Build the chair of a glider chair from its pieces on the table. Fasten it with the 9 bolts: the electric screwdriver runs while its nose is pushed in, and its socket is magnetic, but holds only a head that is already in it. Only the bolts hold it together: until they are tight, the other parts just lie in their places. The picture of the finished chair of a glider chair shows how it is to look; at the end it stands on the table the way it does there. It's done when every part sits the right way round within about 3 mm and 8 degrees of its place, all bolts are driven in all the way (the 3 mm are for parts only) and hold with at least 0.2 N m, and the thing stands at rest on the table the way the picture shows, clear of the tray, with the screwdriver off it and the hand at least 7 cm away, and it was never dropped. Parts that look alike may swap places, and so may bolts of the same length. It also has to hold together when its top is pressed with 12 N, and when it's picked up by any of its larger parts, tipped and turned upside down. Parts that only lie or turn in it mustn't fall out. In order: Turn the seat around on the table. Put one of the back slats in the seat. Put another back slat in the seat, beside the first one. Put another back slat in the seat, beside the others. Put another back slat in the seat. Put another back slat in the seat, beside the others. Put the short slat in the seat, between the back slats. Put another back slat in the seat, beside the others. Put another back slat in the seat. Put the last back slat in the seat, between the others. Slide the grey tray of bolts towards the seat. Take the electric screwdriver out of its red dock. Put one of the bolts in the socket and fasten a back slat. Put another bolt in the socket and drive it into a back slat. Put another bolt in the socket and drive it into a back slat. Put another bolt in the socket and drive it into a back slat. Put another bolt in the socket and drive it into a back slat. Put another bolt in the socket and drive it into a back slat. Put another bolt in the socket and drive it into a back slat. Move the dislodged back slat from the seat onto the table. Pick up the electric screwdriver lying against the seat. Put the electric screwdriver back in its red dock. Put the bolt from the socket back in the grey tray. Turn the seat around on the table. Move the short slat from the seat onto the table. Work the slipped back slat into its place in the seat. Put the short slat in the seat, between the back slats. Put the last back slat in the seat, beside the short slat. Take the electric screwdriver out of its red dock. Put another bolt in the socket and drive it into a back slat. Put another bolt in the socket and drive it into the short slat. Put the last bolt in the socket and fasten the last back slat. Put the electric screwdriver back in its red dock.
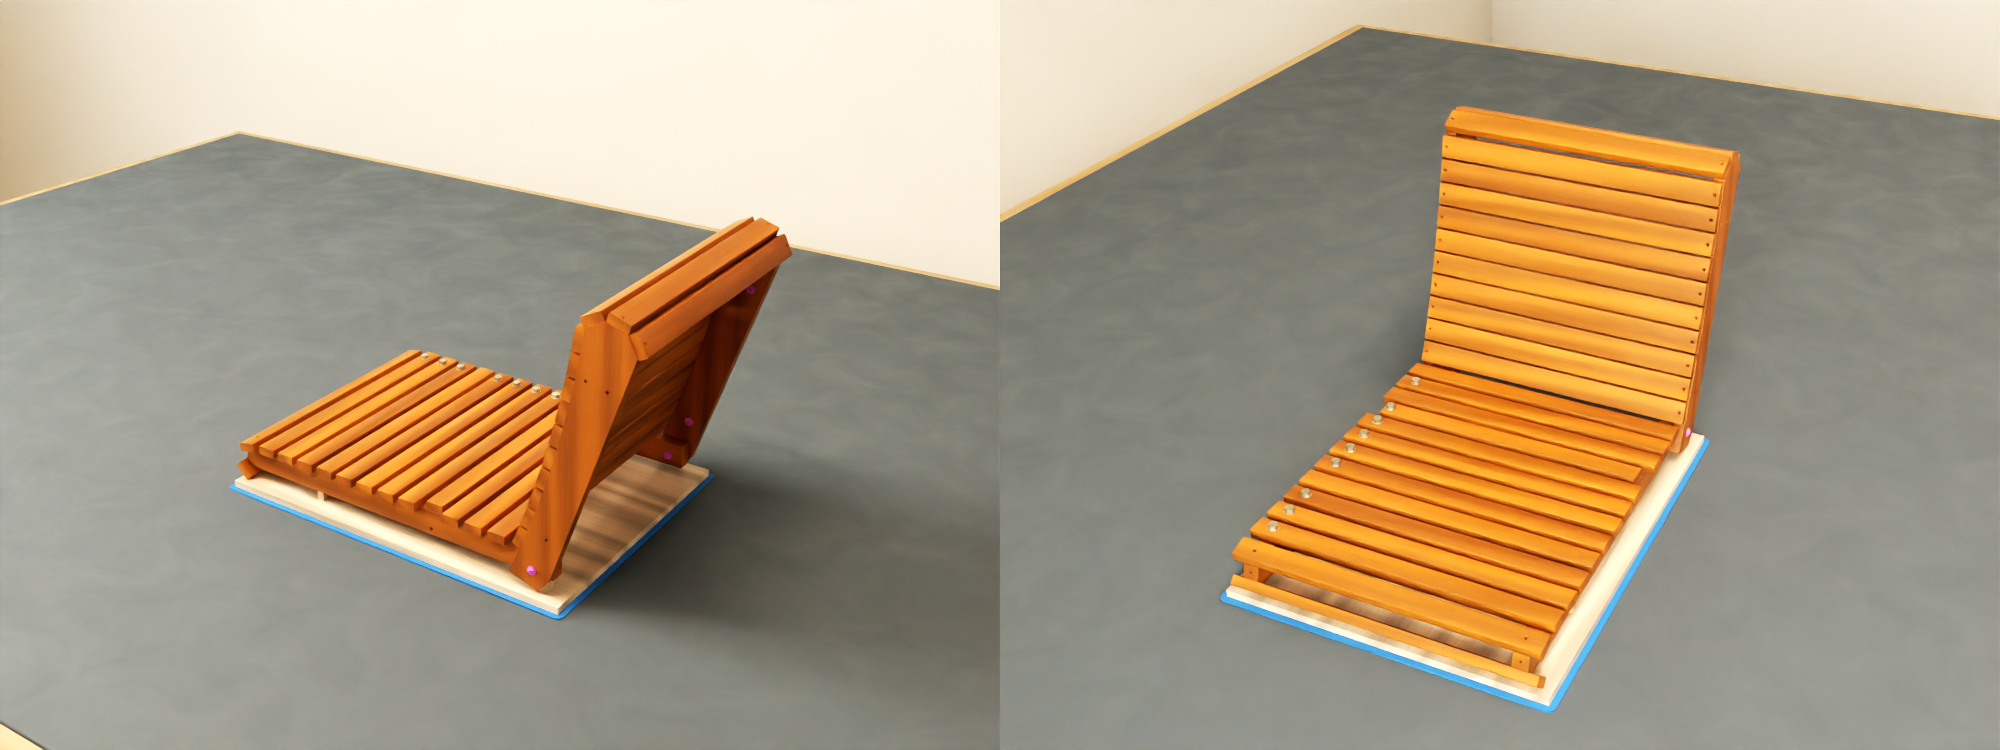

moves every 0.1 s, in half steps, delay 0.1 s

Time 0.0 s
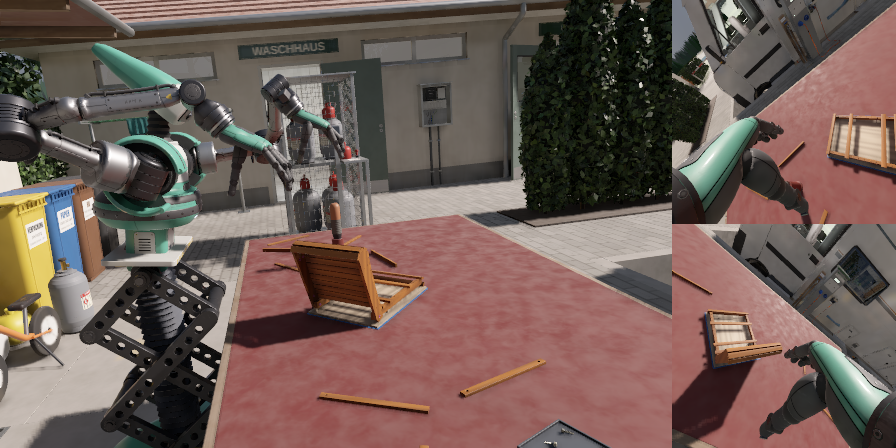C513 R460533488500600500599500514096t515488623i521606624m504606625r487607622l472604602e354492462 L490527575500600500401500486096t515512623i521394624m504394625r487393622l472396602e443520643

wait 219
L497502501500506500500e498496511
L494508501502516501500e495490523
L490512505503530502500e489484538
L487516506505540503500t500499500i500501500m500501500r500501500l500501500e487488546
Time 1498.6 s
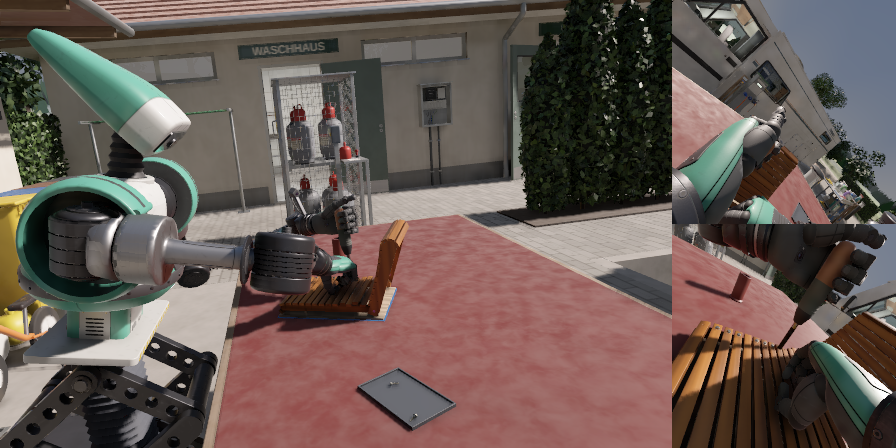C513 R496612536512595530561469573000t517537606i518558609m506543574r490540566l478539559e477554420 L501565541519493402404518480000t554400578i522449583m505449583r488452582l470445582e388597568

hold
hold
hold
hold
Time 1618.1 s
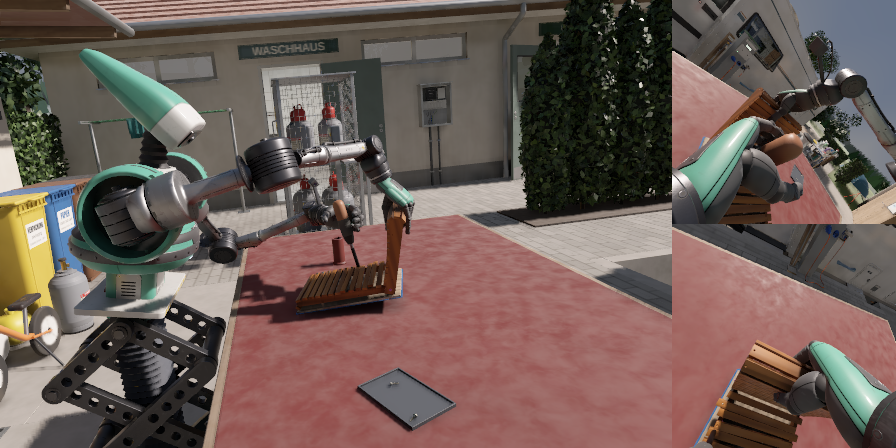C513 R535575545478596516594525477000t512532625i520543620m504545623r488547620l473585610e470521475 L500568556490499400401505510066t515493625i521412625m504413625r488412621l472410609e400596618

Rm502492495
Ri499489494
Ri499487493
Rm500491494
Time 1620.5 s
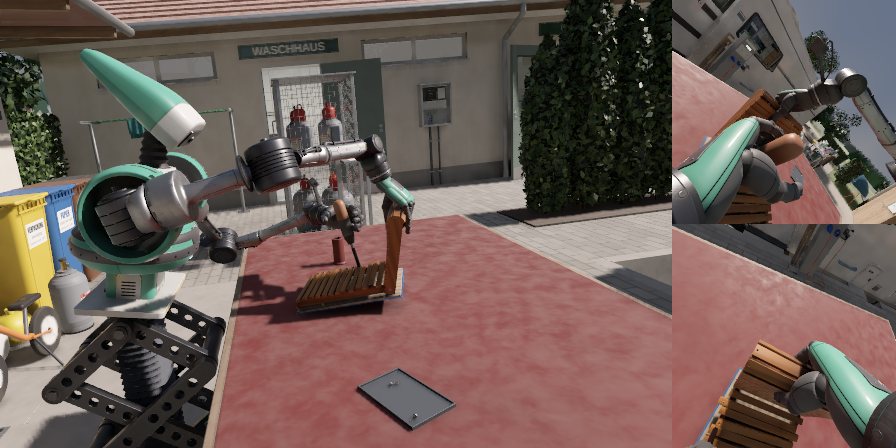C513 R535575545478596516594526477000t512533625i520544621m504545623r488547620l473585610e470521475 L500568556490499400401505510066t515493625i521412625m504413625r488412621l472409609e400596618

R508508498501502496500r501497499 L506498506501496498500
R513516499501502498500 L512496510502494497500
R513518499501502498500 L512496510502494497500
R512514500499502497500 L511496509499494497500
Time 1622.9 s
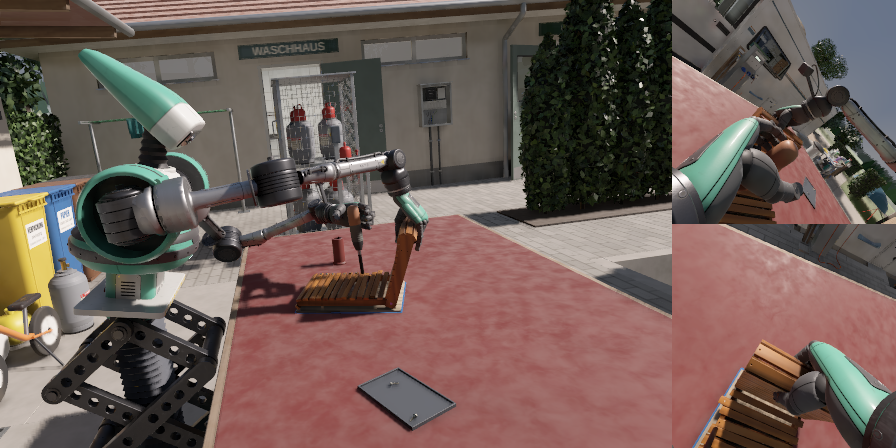C513 R541585544464591519589540478000t513532625i520544621m503544623r488549620l472584610e469531486 L508569560499502400400506501066t515493625i521412625m504413625r488412621l472410609e404595618

Rm502492495
hold
hold
hold
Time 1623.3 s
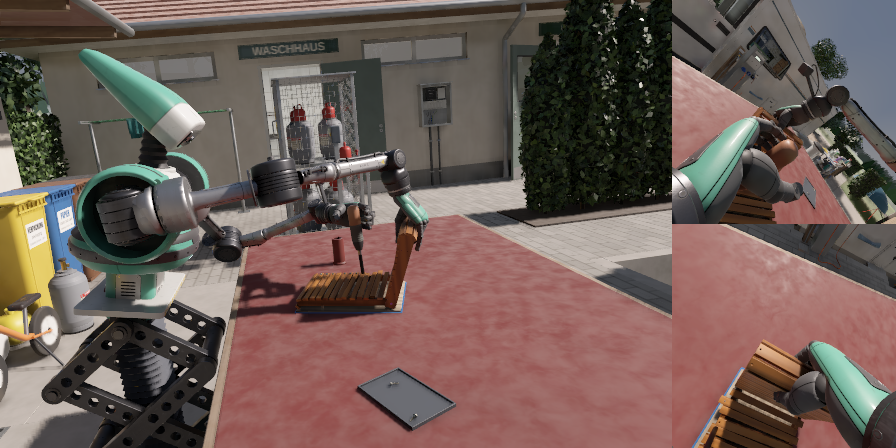C513 R541585544464591519589540478000t513533625i520545621m504544623r488548620l473584610e469531486 L508569560499502400400506501066t515493625i521412625m504413625r488412621l472410609e404595618

hold
hold
hold
Rm501494496
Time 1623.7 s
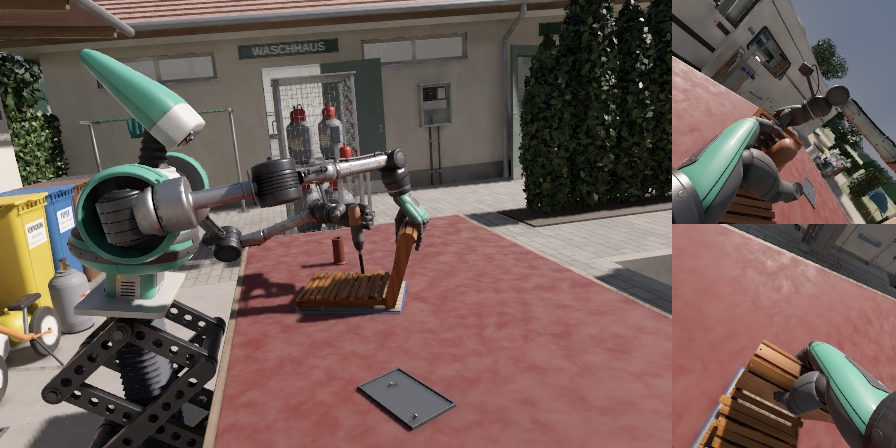C513 R541585544464591519589540478000t513532625i520545621m504544623r488548620l473584610e469531486 L508569560499502400400506501066t515493625i521412625m504413625r488412621l472410609e404595618

Rm501492496
Rm501492495
Rt508548473
hold
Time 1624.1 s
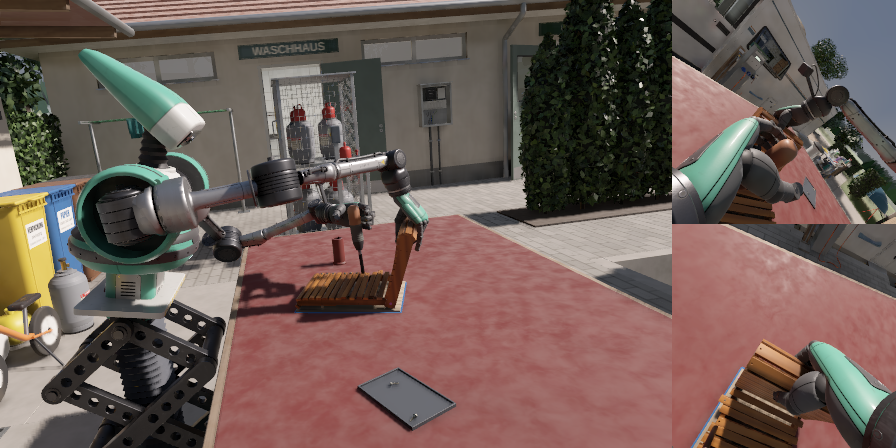C513 R541585544464591520589540478000t513532625i520544621m505545623r488547620l473584610e469531487 L508569560499502400400506501066t515493625i521412625m504413625r488412621l472410609e404595618

hold
hold
R503502502
hold
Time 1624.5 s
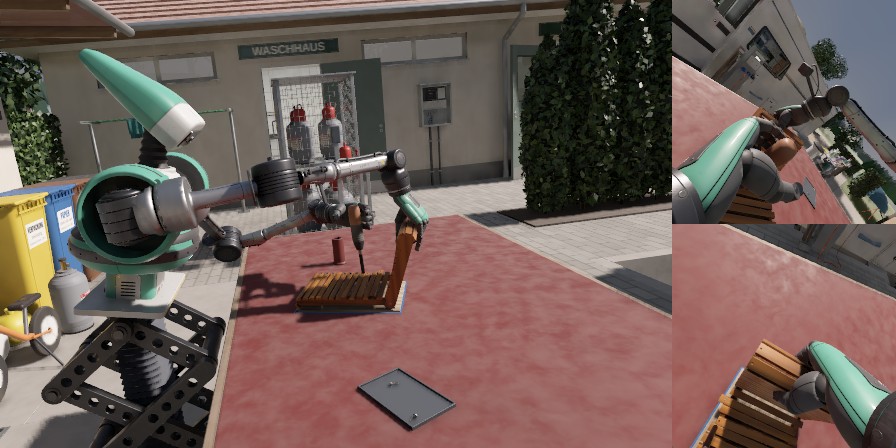C513 R541585544464591519589540478000t514533625i520545621m504544622r488547619l473584610e469531486 L508569560499502400400506501066t515493625i521412625m504413625r488412621l472410609e404595618

Rm501492496
hold
hold
hold
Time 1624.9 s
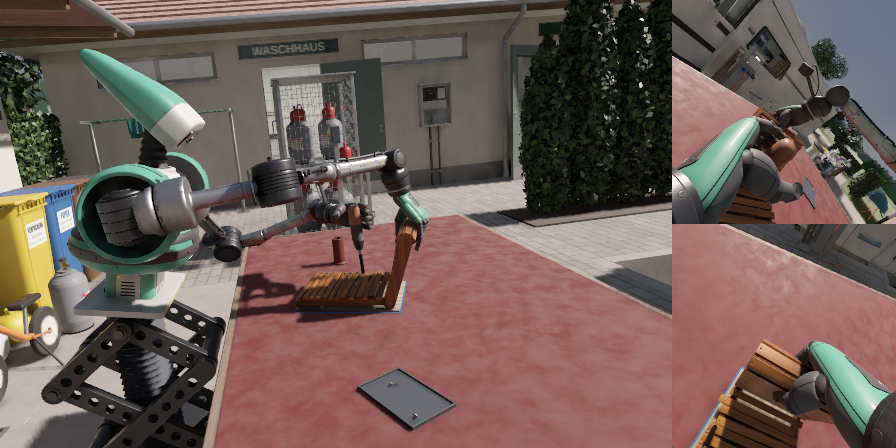C513 R541585544464591519589540478000t515533625i520546621m505544623r488547619l473584610e469531487 L508568560499502400400506501066t515493625i521412625m504413625r488412621l472410609e404595618

hold
hold
Rm500494496
Rm500493496
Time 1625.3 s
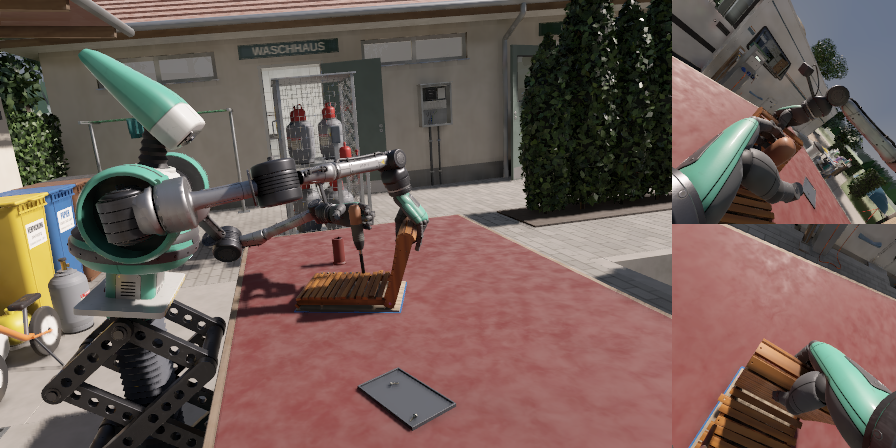C513 R541585544464591519589540478000t515532625i520546622m505544623r488546619l473584610e469531486 L508569560499502400400506501066t515493625i521412625m504413625r488412621l472410609e404595618

Rm500492495
hold
hold
hold
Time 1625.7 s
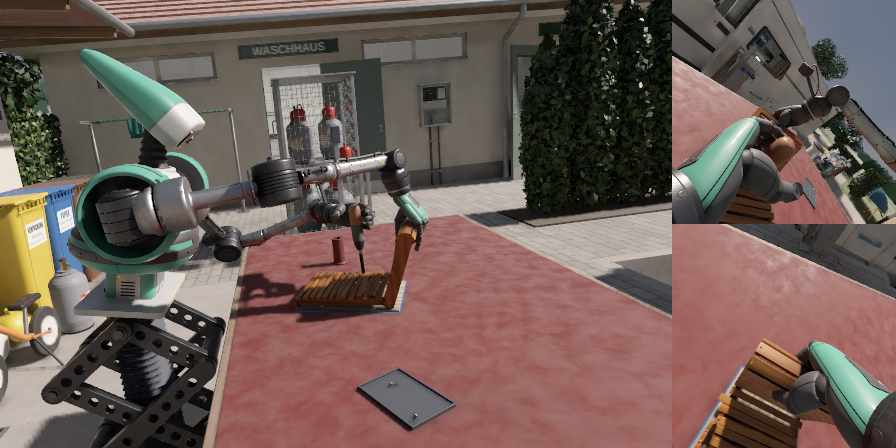C513 R541585544464591520589540478000t515533625i520546622m505544623r488546619l473584610e469531486 L508569560499502400400506501066t515493625i521412625m504413625r488412621l472410609e404595618

Ri499485492
Rm500494496
Rm500493496
hold
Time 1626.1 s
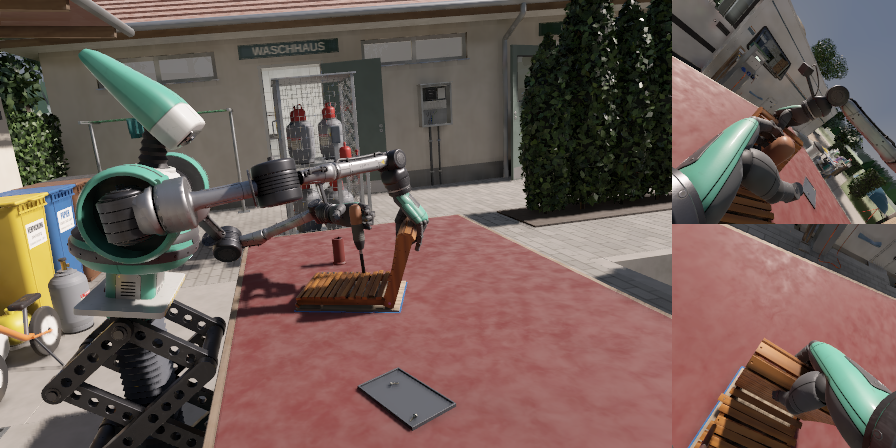C513 R541585544464591520589540478000t515532625i520545621m505544622r488547619l473584610e469531486 L508569560499502400400506501066t515493625i521412625m504413625r488412621l472410609e404595618

Ri499487493m499492496
hold
hold
Ri499486493
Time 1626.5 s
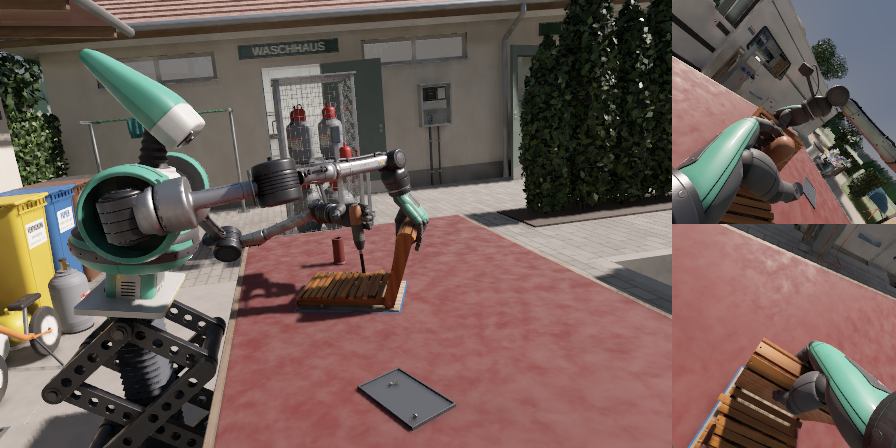C513 R541585544464591519589539478000t515533625i520545621m505544623r488546619l473584610e469531486 L508569560499502400400506501066t515493625i521412625m504413625r488412621l472410609e404595618

Rm500494495
Rm500492495
Rm500494496
Rm500492496
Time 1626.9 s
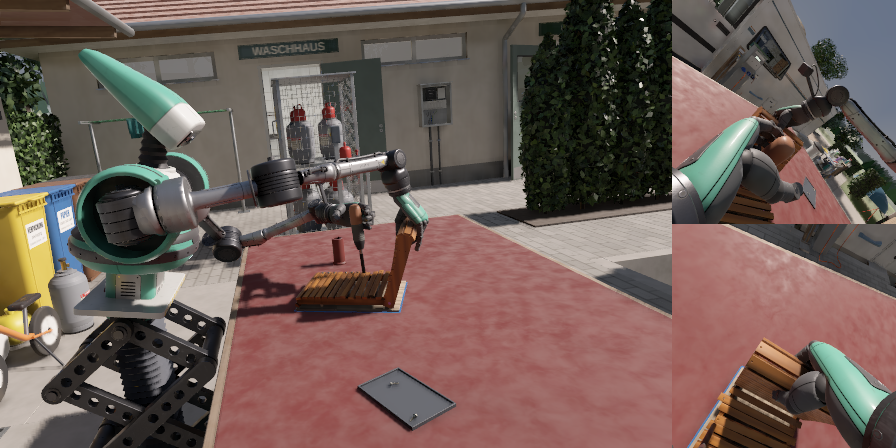C513 R541585544464591520589540478000t515533625i520546622m505545623r488546619l473584610e469531486 L508569560499502400400506501066t515493625i521412625m504413625r488412621l472410609e404595618

hold
hold
Rm501491495
Rm501494495
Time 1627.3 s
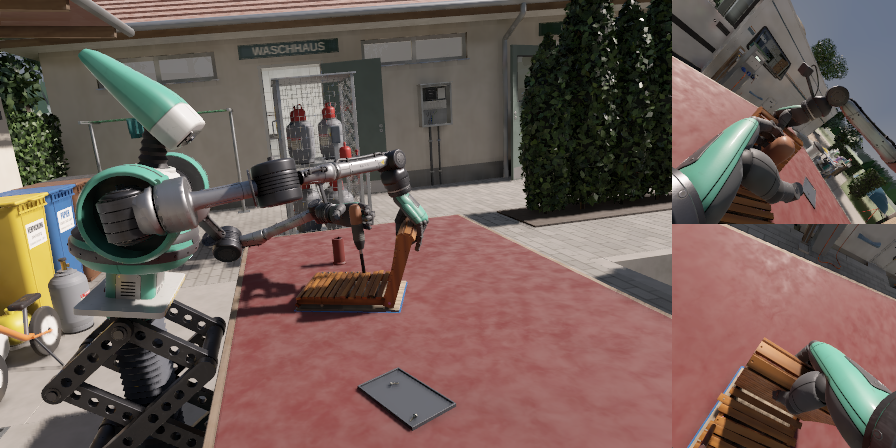C513 R541585544465591519589539477000t515533625i520546622m504545623r489546619l473584610e469531486 L508569560499502400400506501066t515493625i521412625m504413625r488412621l472410609e404595618

Rm501492496
hold
hold
Rm500492495
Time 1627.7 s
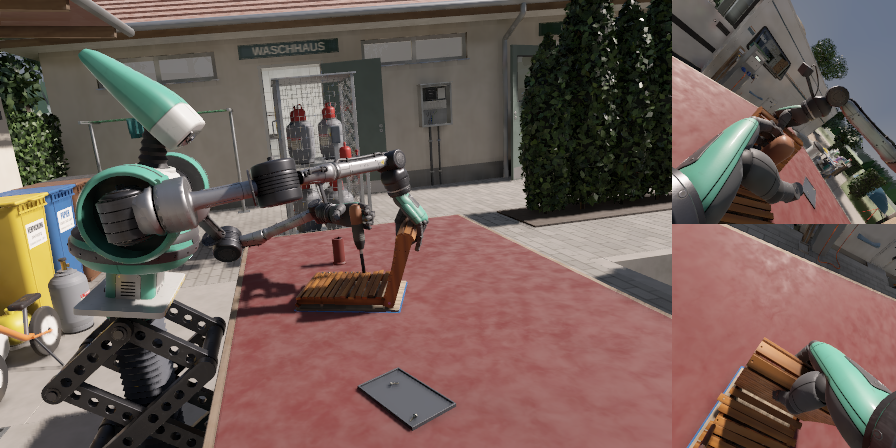C513 R541585544464591519589539478000t515532625i520546622m505545623r488546619l473584610e469531486 L508569560499502400400506501066t515493625i521412625m504413625r488412621l472410609e404595618

hold
hold
hold
hold
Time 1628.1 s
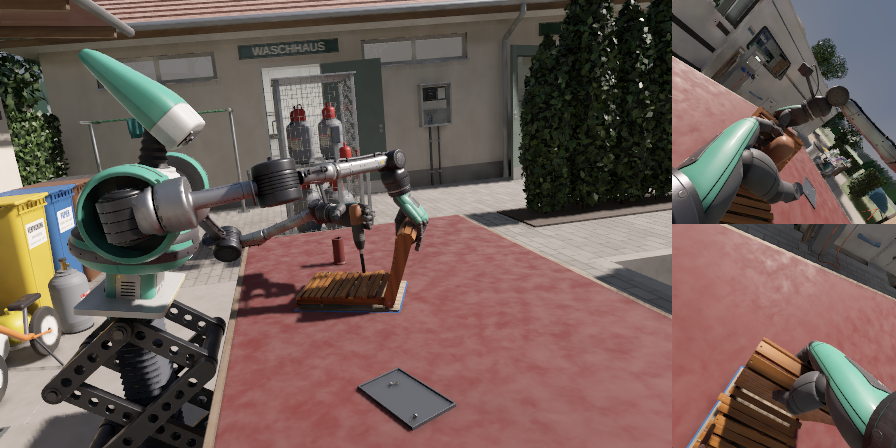C513 R541585544465591520589539477000t515532625i520545621m505544623r489546619l473584610e469531486 L508568560499502400400506501066t515493625i521412625m504413625r488412621l472410609e404595618

hold
hold
Rm500494496
Rm500492496
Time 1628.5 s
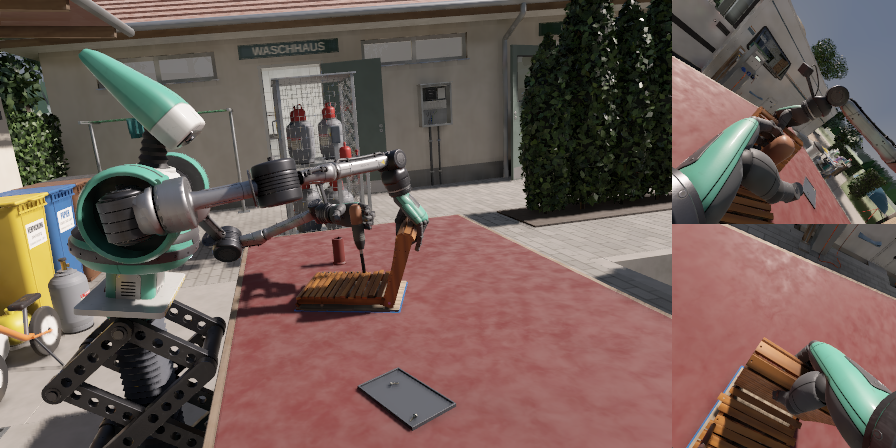C513 R541585544464591520589540477000t515533625i520545621m506544622r489546619l473584610e469531486 L508569560499502400400506501066t515493625i521412625m504413625r488412621l472410609e404595618

hold
Rm502492496
L500500500
hold
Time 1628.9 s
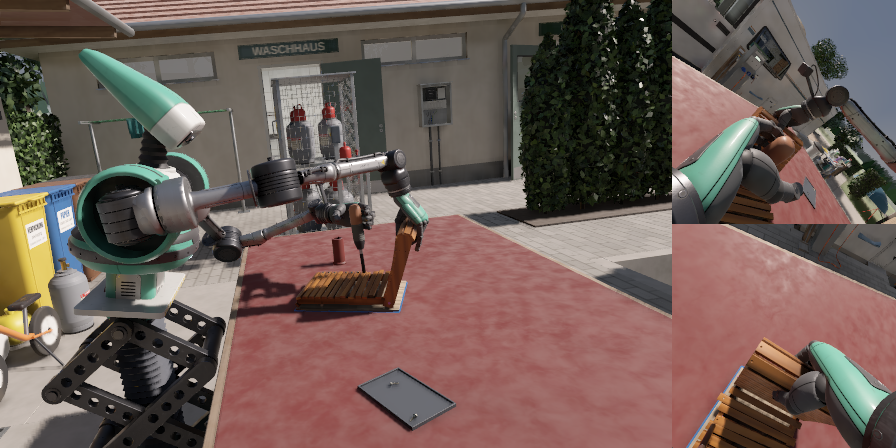C513 R541585544464591519589540477000t515533625i520545621m504544623r488547620l473584610e469531486 L508569560499502400400506501066t515493625i521412625m504413625r488412621l472410609e404595618

hold
Rm501492495
hold
Ri499485492
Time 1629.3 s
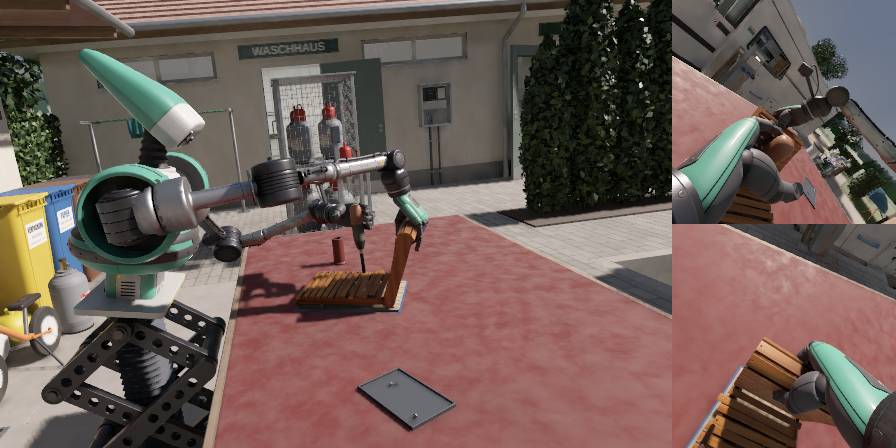C513 R541585544465592519589539477000t515533625i520545622m504544623r489546619l473584610e469531486 L508569560499502400400506501066t515493625i521412625m504413625r488412621l472410609e404595618

hold
hold
hold
Ri499486493
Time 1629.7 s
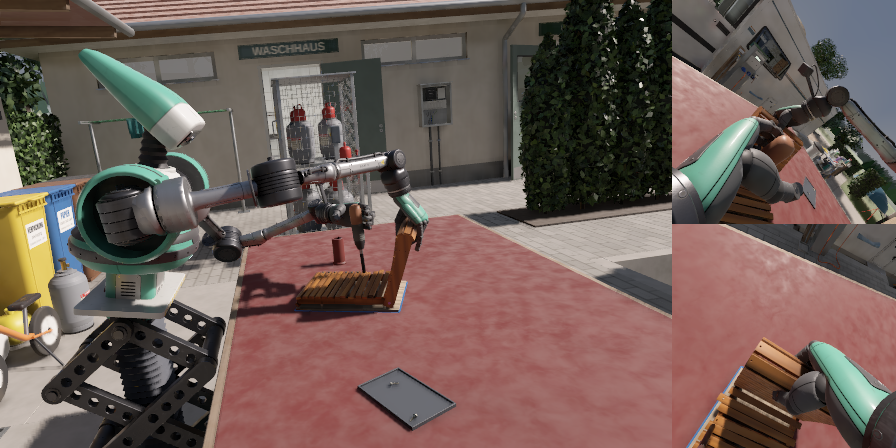C513 R541585544464591520589540478000t515532625i520545621m505544623r489546619l473584610e469531486 L508569560499502400400506501066t515493625i521412625m504413625r488412621l472410609e404595618

Ri499487493
hold
Rm500494496
Rm500492495
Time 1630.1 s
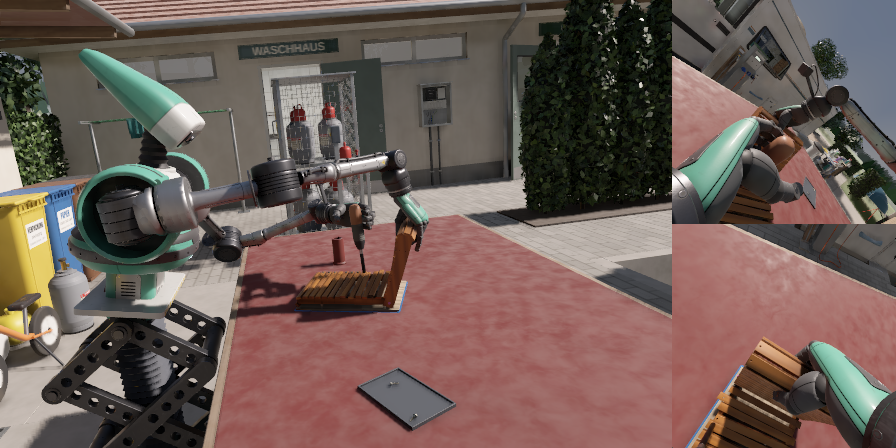C513 R541585544464591520589540477000t514533625i520544620m505545623r489546619l473584610e469531487 L508569560499502400400506501066t515493625i521412625m504413625r488412621l472410609e404595618

hold
hold
Lt500499500i500503501m500502501r500502500l500501500
L503500499t500493500i500509501m500507501r500508500l500506500
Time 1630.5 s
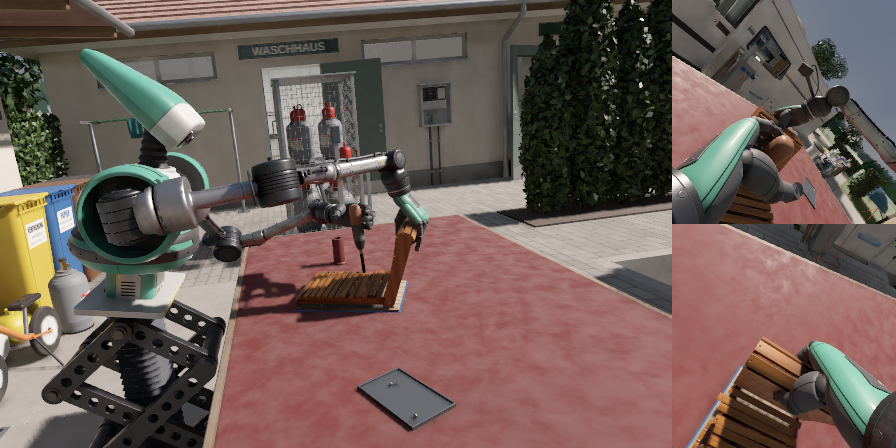C513 R541585544464591519589539477000t514533625i520544621m505545623r488546619l473584610e469531486 L508569560499502400400506501066t515493625i521412625m504413625r488412621l472410609e404595618

L506500499501500503500t500489500i500513500m500512500r500512500l500511500
L508500498t500489500i500511500m500512500r500512500l500511500
L508498498501500503500t500490500i500511500m500513500r500512500l500511500
L507500497501500503500t500490500i500505500m500505500r500505500l500505500
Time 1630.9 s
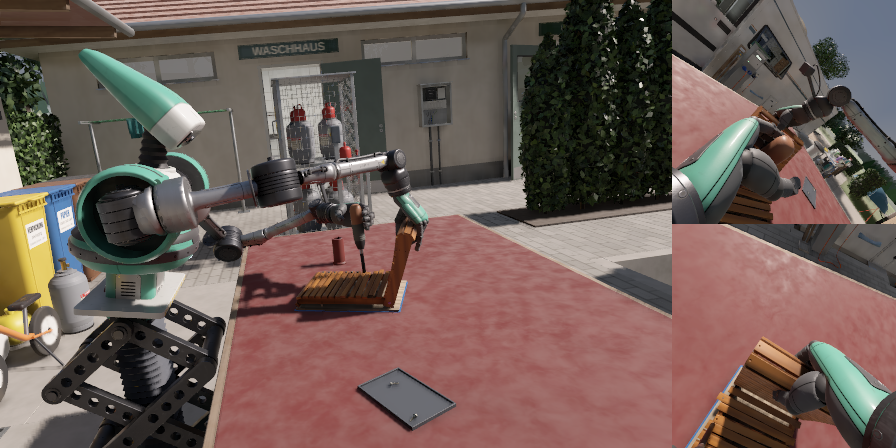C513 R541585544464591520589539477000t515533625i521546622m505544622r489546619l473584610e469531486 L509569560499503400400505501043t515483625i521425626m504425626r488425621l473422609e405594618

L506500499t500497500i500505500m500505500r500505500l500504500
L504500501t500496500l500504500
Lt500498499i500503499m500502499l500503500
Rm500492496 Lt500490498i499506499m500504499
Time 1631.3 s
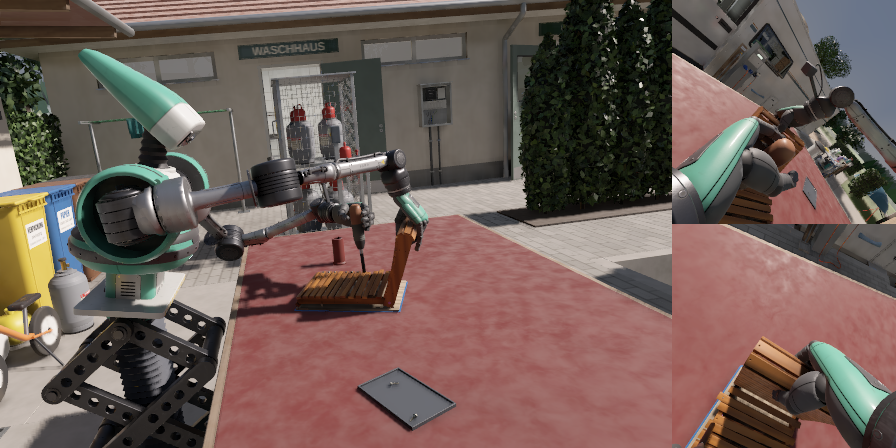C513 R541585544464591519589540478000t515533625i521546622m505544622r489546619l473584610e469531486 L510569560499503400400504501031t515477625i521431626m504431626r488430621l473428609e406594618

Lt500498500i500501500m500501500
hold
Li500497500
Lm500499500
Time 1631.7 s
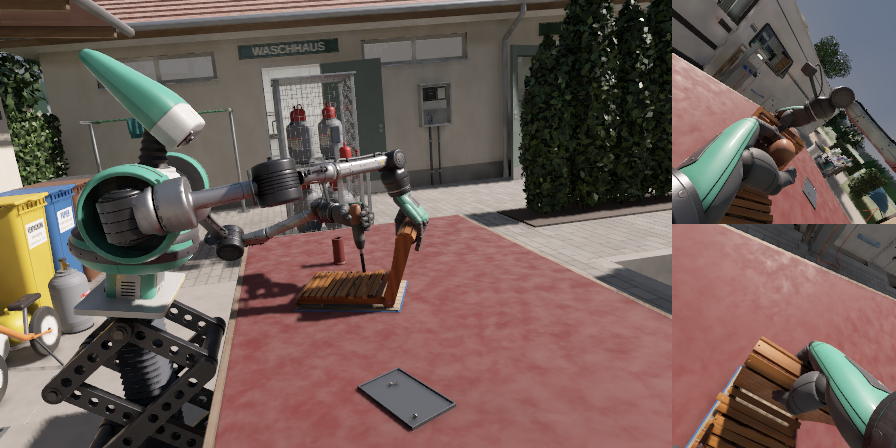C513 R541585544464591519589539478000t515533625i521545621m505544623r489546619l473584610e469531486 L510569560499503400400504501024t515472624i521434625m504433625r488431621l473429609e406594618

Li500499500
hold
hold
Rm500492495
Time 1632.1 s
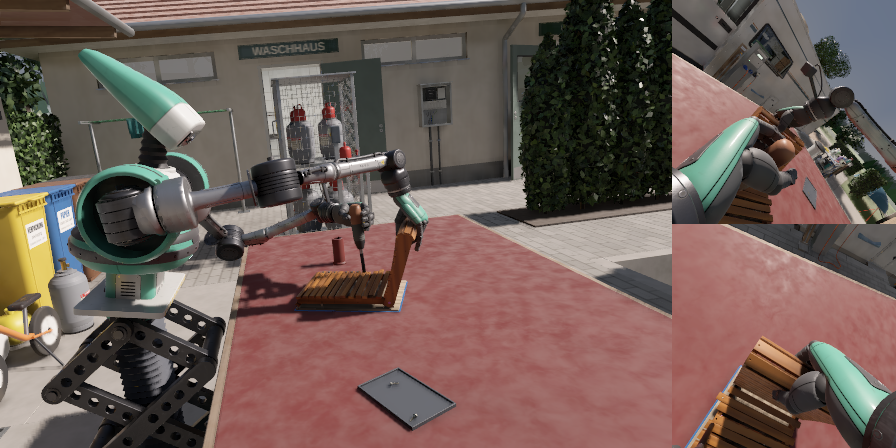C513 R541585544465591519589539477000t515533625i521545621m505544623r489546619l473584610e469531486 L510569560499503400400504501027t515474624i521432625m504432625r488431621l473429609e406594618

Rm500494496
Rm500492496
Rm501492495
hold
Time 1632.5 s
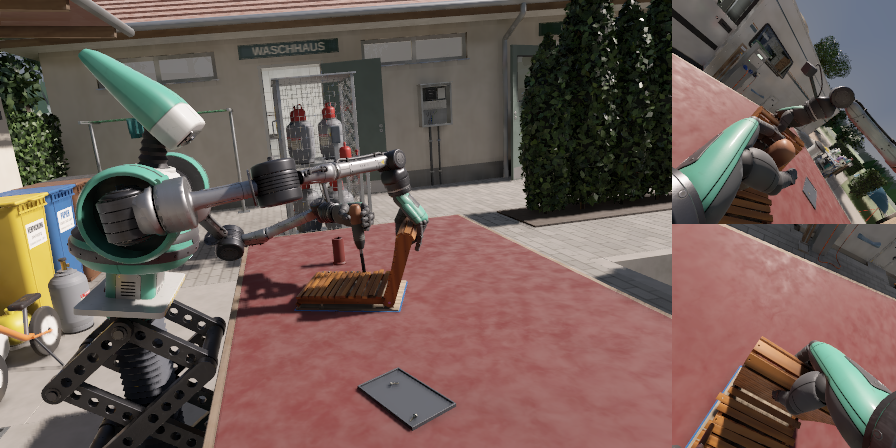C513 R541585544465592519589539478000t515533625i521546622m504545623r488547619l473584610e469531486 L510569560499503400400504501027t515474624i521432625m504432625r488431621l473429609e406594618

Rm501492495
hold
L503500499
hold
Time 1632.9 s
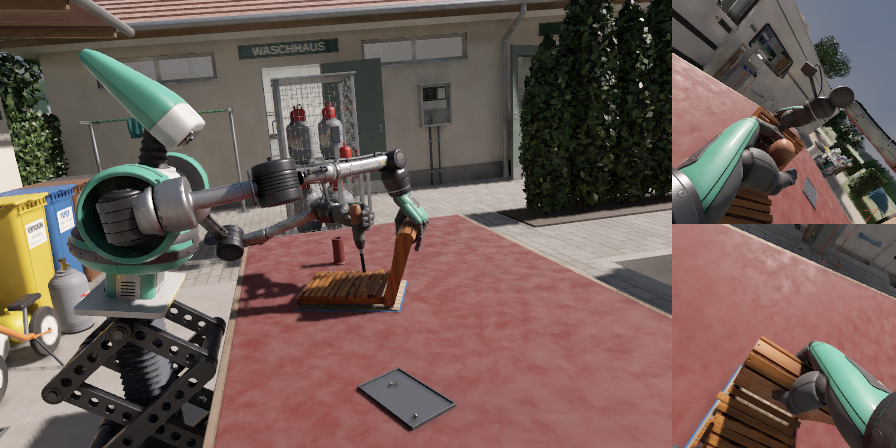C513 R541585544464591519589540478000t516533625i521546622m504544623r489546619l473584610e469531486 L510569560499503400400504501027t515474624i521432625m504432625r488431621l473429609e406594618

L504500498501500503500
hold
L504498501
L504500501
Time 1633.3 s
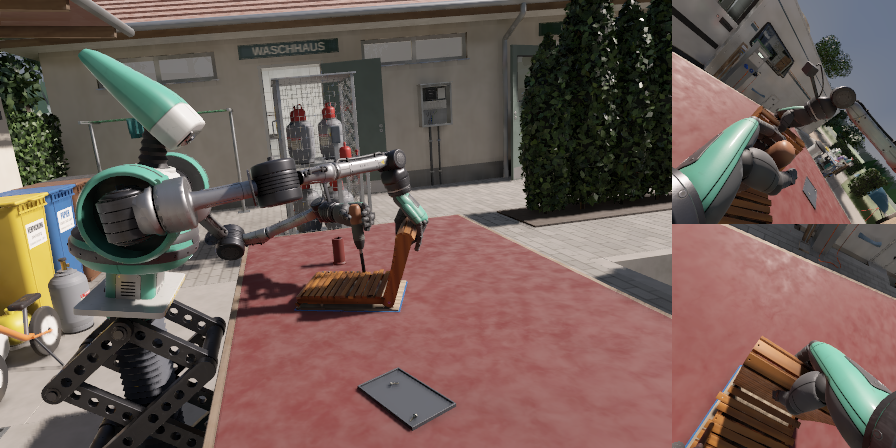C513 R541585544464591520589540478000t515533625i520545621m504544623r489546619l473584610e469531486 L511568559499503400400503501027t515474624i521432625m504432625r488431621l473429609e407594618

hold
hold
hold
hold
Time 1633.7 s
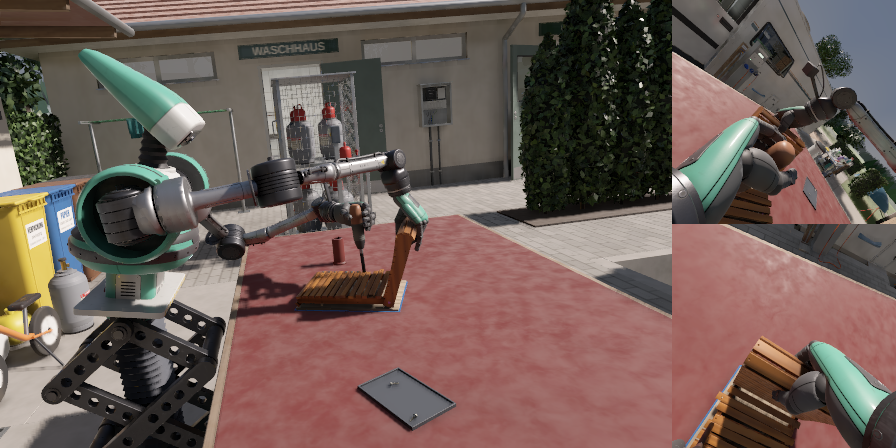C513 R541585544464591520589539478000t515533625i521546622m504544623r489546619l473584610e469531486 L511568559499503400400503501027t515474624i521432625m504432625r488431621l473429609e407594618

hold
hold
hold
hold
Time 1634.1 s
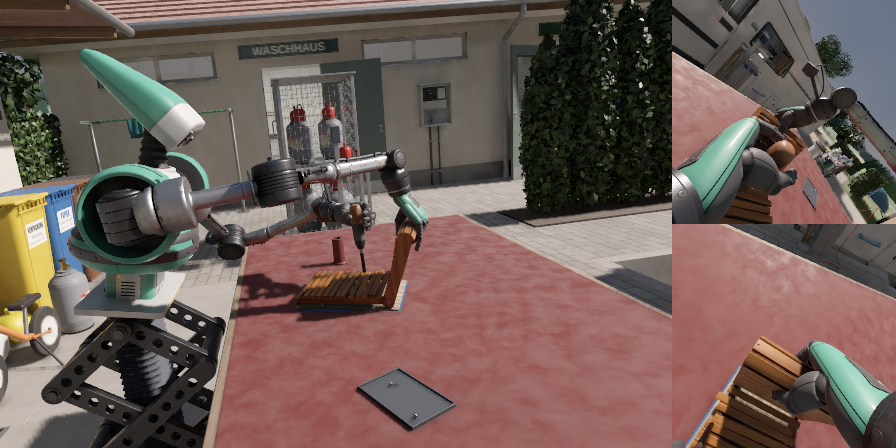C513 R541585544465591519589539478000t516533625i521546622m504544623r489546619l473584610e469531486 L511568559499503400400503501027t515474624i521432625m504432625r488431621l473429609e407594618

hold
hold
hold
hold
